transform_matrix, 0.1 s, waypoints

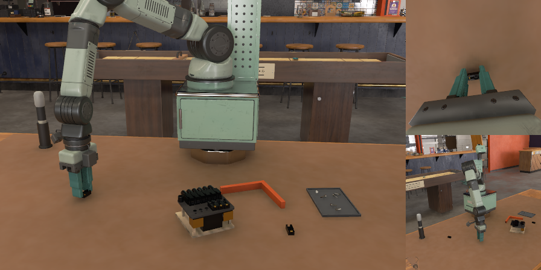R 354 -346 23, 0 -1 -100, -95 31 0, 28. Camera 1282 79 502, -94 -10 -32, -10 99 0
matrix: -0.314 -0.949 0.001 0.354 -0.949 0.314 -0.005 -0.346 0.005 -0.002 -1.000 0.023; gripper: 0.028

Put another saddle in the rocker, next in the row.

matrix: -0.327 -0.945 0.001 0.367 -0.945 0.327 -0.005 -0.314 0.004 -0.003 -1.000 0.063; gripper: 0.018
